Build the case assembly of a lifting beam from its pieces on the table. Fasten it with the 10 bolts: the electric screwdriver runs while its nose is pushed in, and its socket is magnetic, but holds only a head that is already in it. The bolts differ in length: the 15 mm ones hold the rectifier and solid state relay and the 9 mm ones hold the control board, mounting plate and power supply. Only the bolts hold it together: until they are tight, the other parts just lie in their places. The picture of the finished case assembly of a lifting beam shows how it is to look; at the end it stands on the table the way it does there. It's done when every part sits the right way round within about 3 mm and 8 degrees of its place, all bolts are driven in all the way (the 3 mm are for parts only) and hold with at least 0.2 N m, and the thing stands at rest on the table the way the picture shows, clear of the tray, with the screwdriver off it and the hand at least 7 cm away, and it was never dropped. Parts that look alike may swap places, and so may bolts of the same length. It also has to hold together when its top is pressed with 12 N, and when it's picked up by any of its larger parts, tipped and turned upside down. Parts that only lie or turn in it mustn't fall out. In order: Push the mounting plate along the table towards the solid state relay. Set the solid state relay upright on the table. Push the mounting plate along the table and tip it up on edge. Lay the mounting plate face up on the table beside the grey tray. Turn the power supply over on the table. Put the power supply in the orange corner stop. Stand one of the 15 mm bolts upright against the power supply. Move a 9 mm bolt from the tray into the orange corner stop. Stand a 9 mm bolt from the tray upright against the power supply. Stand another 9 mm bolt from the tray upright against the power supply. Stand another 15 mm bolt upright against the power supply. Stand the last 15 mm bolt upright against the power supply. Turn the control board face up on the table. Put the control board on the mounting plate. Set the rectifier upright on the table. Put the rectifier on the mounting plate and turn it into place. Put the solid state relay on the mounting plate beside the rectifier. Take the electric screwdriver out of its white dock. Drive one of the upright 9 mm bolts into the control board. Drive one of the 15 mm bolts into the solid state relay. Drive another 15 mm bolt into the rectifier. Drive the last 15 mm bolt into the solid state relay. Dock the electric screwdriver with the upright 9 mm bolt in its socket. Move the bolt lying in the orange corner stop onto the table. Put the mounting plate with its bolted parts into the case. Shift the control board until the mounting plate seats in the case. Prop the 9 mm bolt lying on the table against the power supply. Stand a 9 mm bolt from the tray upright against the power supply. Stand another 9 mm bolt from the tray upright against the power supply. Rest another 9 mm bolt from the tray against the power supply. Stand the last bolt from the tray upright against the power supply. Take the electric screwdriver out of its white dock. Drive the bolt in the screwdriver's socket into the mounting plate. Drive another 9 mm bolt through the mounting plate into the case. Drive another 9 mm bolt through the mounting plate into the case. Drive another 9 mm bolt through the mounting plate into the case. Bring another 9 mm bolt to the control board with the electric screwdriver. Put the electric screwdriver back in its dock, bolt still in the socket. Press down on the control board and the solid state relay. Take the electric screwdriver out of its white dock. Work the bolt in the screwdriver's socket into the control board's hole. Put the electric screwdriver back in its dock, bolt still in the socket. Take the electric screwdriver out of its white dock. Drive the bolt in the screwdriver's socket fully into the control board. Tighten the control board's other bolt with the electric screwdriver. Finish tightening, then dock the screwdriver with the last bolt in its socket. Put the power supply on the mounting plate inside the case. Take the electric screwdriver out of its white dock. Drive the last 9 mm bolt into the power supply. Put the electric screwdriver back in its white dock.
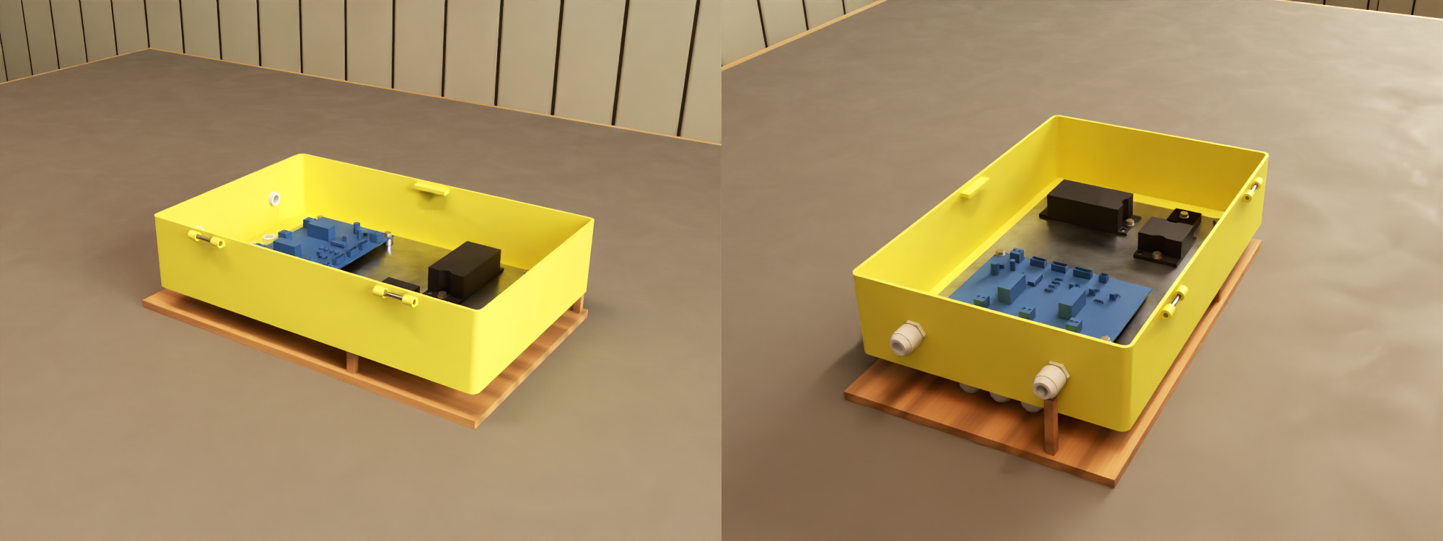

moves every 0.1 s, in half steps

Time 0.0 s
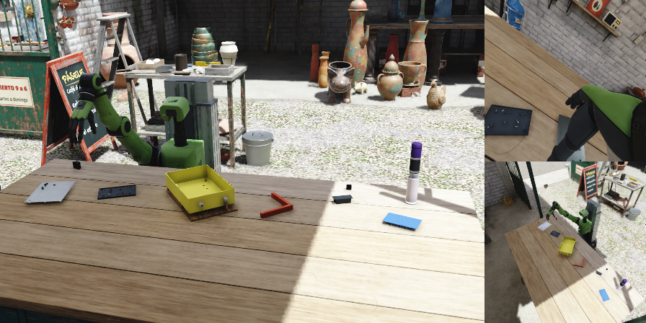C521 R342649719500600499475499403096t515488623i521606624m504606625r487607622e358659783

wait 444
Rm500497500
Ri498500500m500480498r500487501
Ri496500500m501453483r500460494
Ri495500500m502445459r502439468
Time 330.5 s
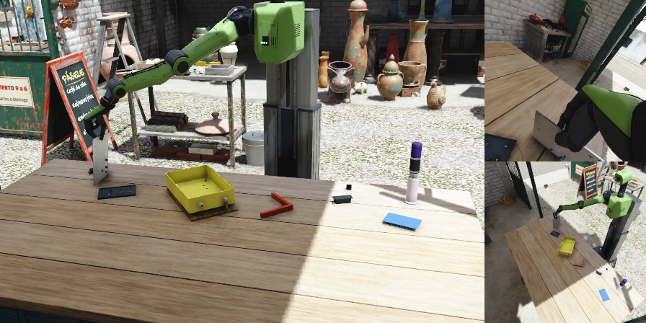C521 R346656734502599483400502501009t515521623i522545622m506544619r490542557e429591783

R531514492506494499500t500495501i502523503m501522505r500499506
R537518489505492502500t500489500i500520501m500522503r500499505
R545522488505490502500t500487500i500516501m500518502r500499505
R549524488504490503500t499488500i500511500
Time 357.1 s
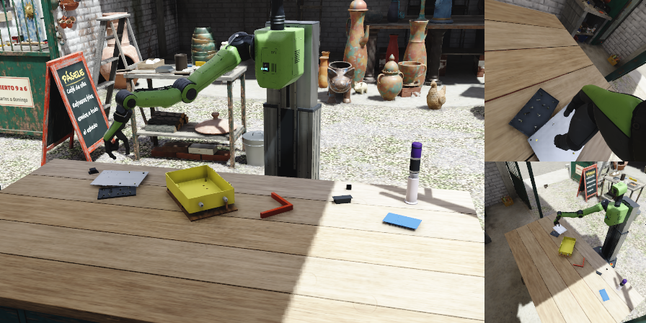C521 R373670718526596507406527479025t515519624i515574625m506543574r490541566e436618773

R500554500e501554502
R500560500e500564500
R500562500e500568500
R500562500e499568498
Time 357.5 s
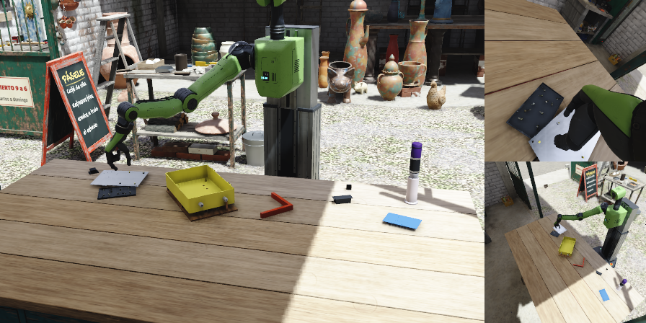C521 R373682718526596507406526479025t515519624i515574625m506543574r490541566e436629773

R499556498e497566499
R499542498e496558497
R499526498e496544497
hold
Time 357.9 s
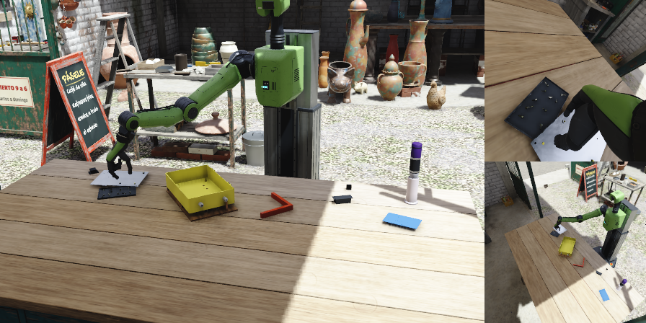C521 R373691718526596507406527479025t515519624i515574625m506543574r490541566e436639773

hold
hold
hold
hold
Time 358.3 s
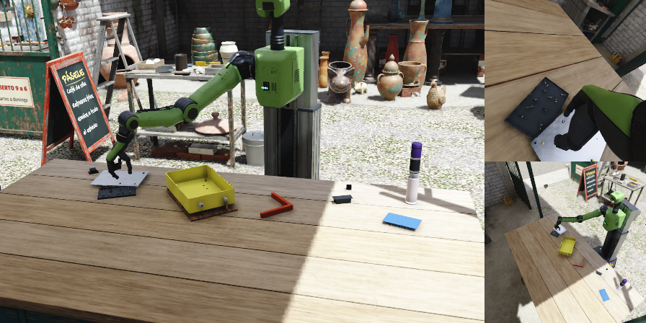C521 R373690718526596507406527479025t515519624i515574625m506543574r490541566e436640773

hold
R500502500
hold
hold
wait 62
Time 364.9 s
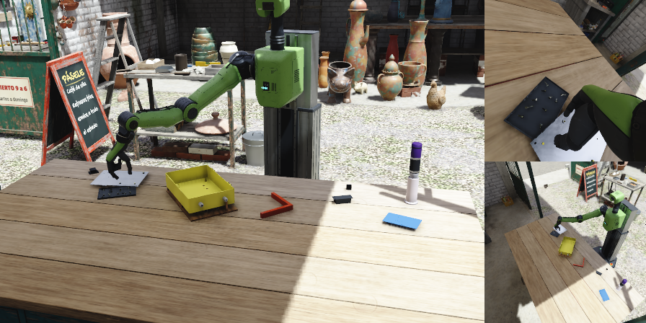C521 R373690718526596507406527479025t515519624i515574625m506543574r490541566e436639773

R502510499
R502522499
R502522499
R500512500
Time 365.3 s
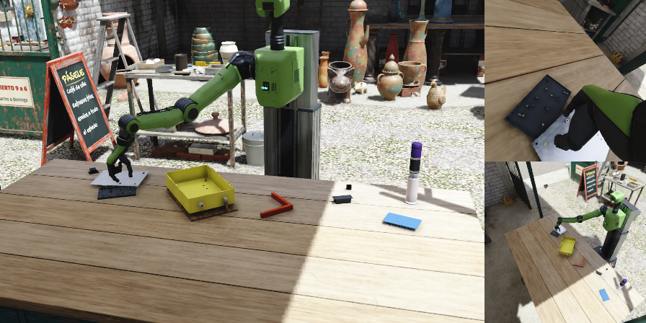C521 R373694718526596507406527479025t515519624i515574625m506543574r490541566e436640773

R500506500
R500506500
R500508500
R500508500
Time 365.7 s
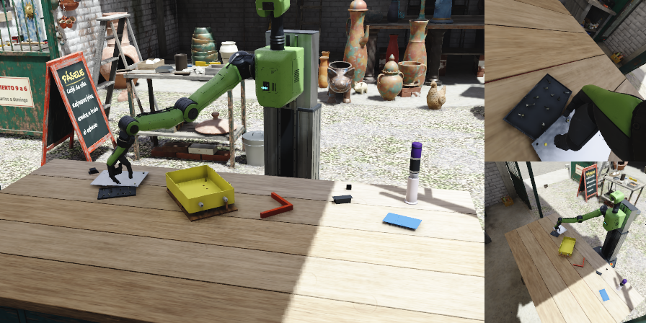C521 R373695718526596507406527479025t515519624i515574625m506543574r490541566e436640773

R500508500
R500508500
hold
R500502500500500500500
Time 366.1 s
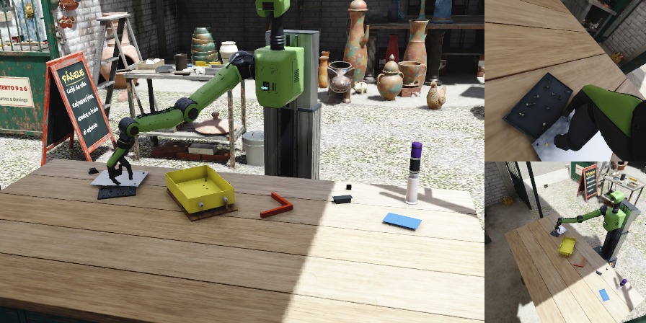C521 R373697718526596507406527479025t515519624i515574625m506543574r490541566e436640773

R500500500
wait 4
R501500502500502500500
R503500505
R503500507500502500500
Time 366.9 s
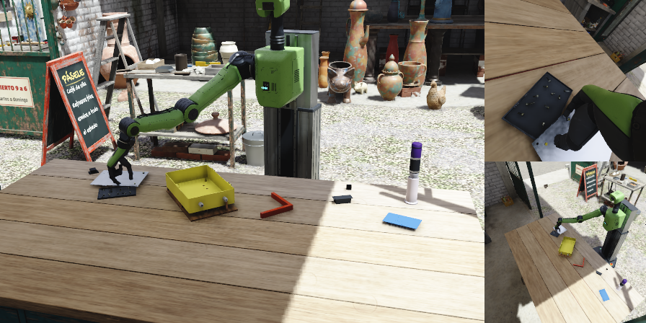C521 R374697719526596506406527480025t515519624i515574625m506543574r490541566e436640773

R502500508500502500500
R502500508500504500500
R503500507
R504502509502504499500
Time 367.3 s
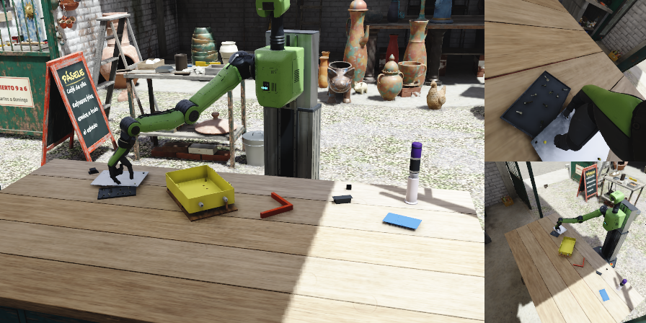C521 R374696720526596506405527482025t515519624i516575625m506543574r490541566e437642774

R505502511i499499500
R503502512502504499500
R502500510
R504500509501504502500i499499500
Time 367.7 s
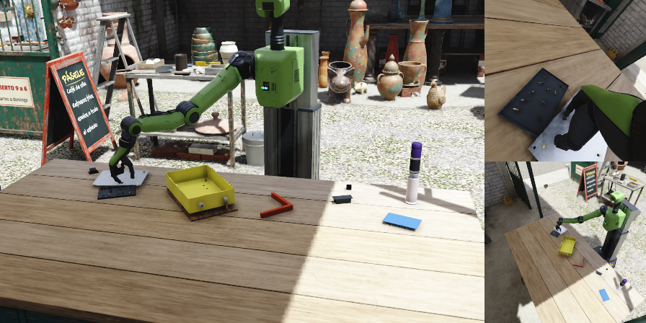C521 R374697722526596506405527485025t515519624i515575625m506543574r490541566e437644776

R504500509
R503500507
R503500505502502499500
R503500505502504499500i500498500
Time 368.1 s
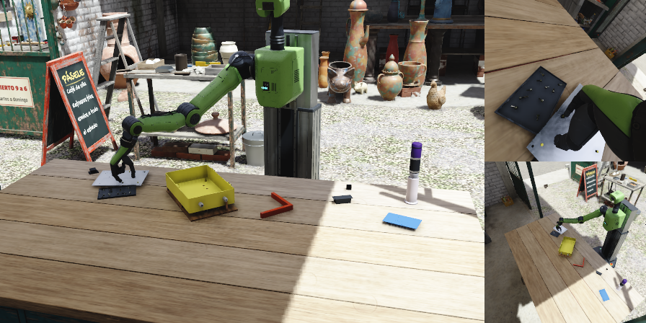C521 R375697724526596506405527486025t515519624i514575625m506543574r490541566e437647778

R503500507
R503500507
R503500505500502500500
R503500505
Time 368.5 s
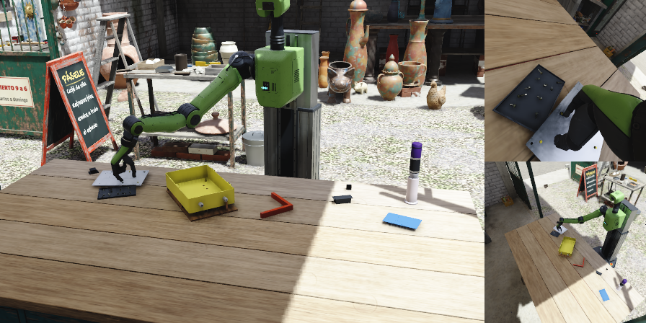C521 R376697725526596506404526488024t515519624i515574626m506543574r490541566e438648779

R501500506500502500500i501499500
R500500504500502500500
R501500502
hold
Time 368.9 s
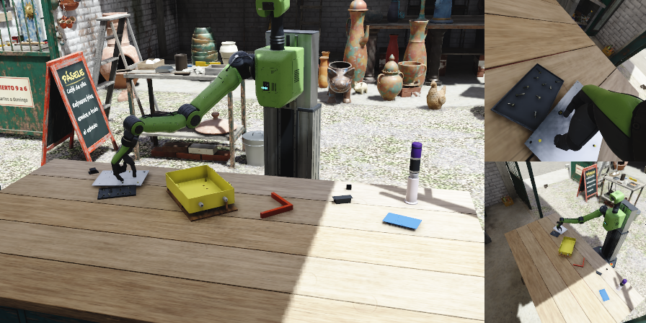C521 R376697726526596506404526489024t515519624i516573626m506543574r490541566e438649780

hold
Ri499500500
hold
Ri499501500
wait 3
Ri500501499
hold
Ri500501500
Ri500500501
hold
hold
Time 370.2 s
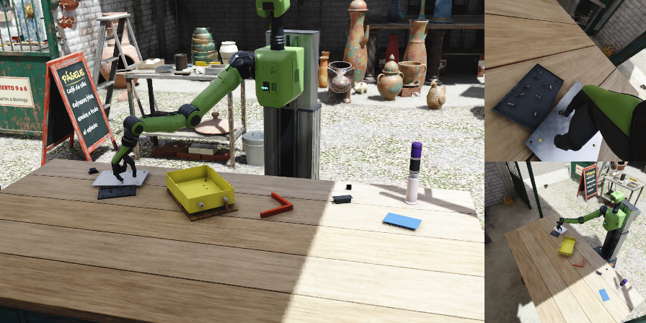C521 R376697726526596506404526489025t515519624i515575626m506543574r490541566e438649780

hold
hold
hold
hold
hold
hold
hold
Ri500499499
hold
hold
Ri500501500
hold
hold
hold
hold
hold
hold
hold
hold
hold
R500500500
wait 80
R500498500
R500494500
R500488500
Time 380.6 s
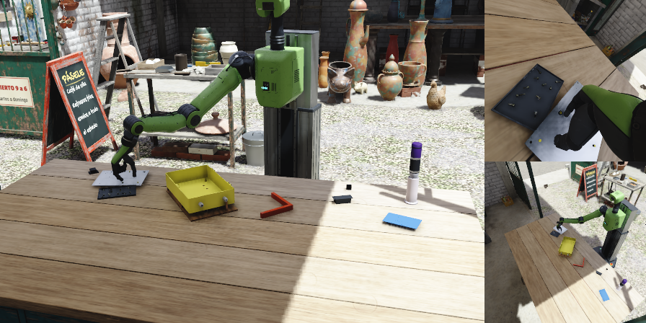C521 R376696726526596506404526489025t515519624i515574625m506543574r490541566e438649779

R499486498
R500484496
R499482494500498500500
R498484492
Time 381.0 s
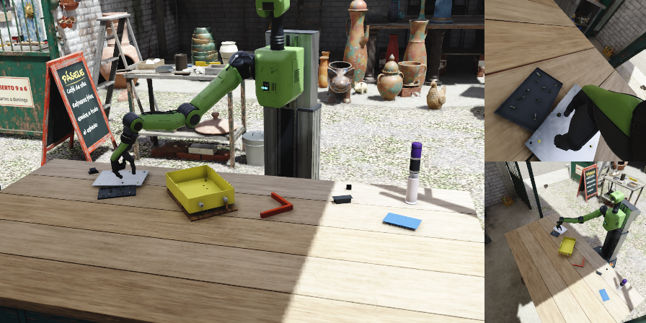C521 R375693725526596506404526488025t515519624i515574625m506543574r490541566e437647779

R500490496500498500500
hold
R500500500
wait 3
R499500498498500501500t500505500i500497501
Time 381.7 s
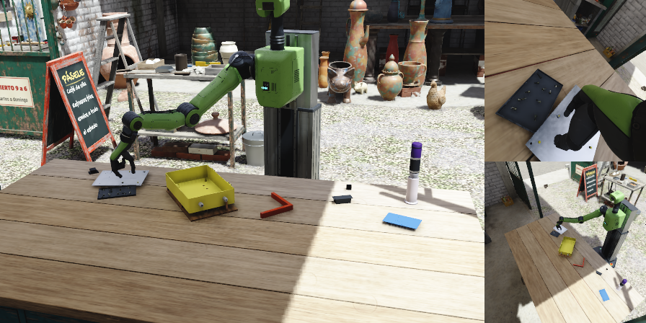C521 R375692724526596506404526488025t515519624i515574625m506543574r490541566e437647778

R494502492493502508500
R490504487487502515500t500505500i500496500
R486506484485502516500t500504500i500494500
R486508484485500516500t500504500i500494500
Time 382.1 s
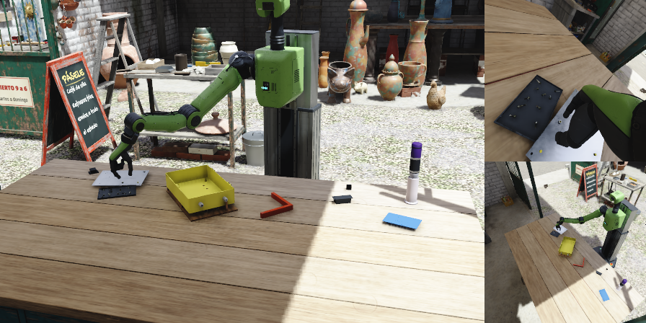C521 R373693722518598499402518487017t515525624i515570626m506543574r490541566e438650780

R485508483485498516500t500504500i500495500
R489508485487498515500t500504500i500494500
R493502490492498511500t500504500i500494500
R498502496t499504500i500494500
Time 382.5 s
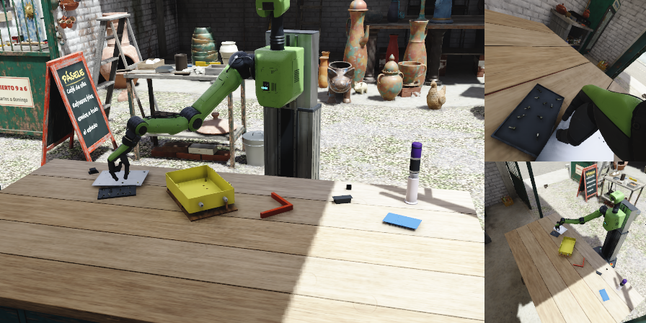C521 R370694719509599490402508485008t516530624i516563626m506543574r490541566e439653783

Rt499504500i500493500
Rt500504500i501494500
Rt500505500i501493500
Rt500505500i501493499
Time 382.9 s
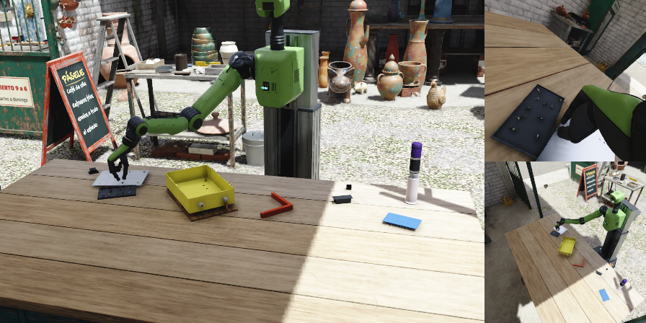C521 R370694719509599490401507484000t515535625i516556626m506543574r490541566e439653783

Rt500505500
Rt500505500
Rt500505500
Rt501506498i501494498m500500499r500500499
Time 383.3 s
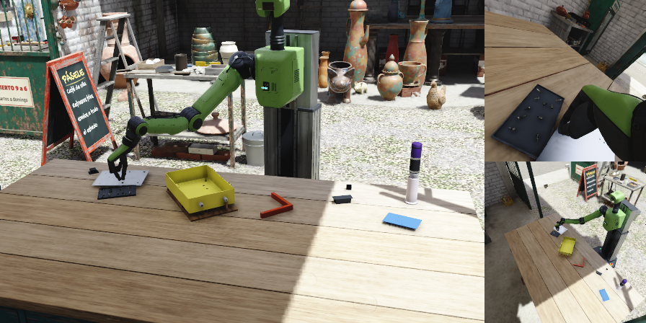C521 R370694719509599490401507484000t515539625i517552626m506543574r490541566e439653783

Rt502519492i504480492m500500497r500500497
Rt504532483i507467482
Rt506539477i509461474m500500497r500500497
Rt504528487i505474486m500500497r500500497
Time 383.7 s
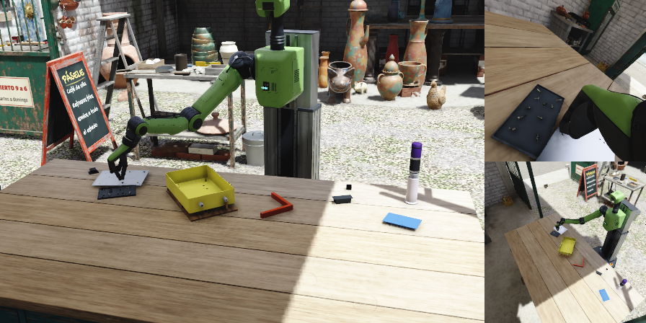C521 R370694719509599490401507484000t513542624i517549625m506543571r490541563e439653783

Rt506529486i506472485m500500497r500500497
Rm500500497r500500497
Rt505517494i503484493m500500497r500501498
Rt503501501i499502501m500501500r500501500
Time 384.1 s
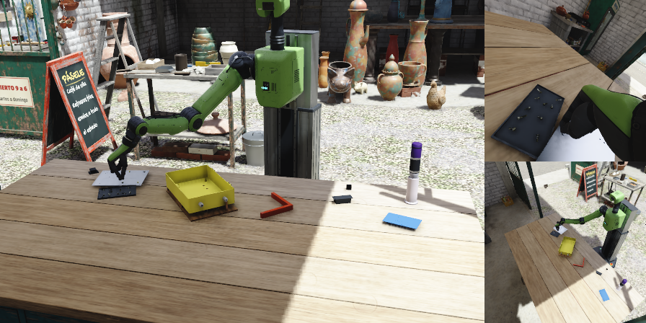C521 R370694719509599490401507484000t512541624i517549625m506543567r490541560e439653783

Rm500500503r500500503
Rt505527488i505476488
Rt507538480i508464479m500500499r500500499
Rt507536480i508464479m500500497
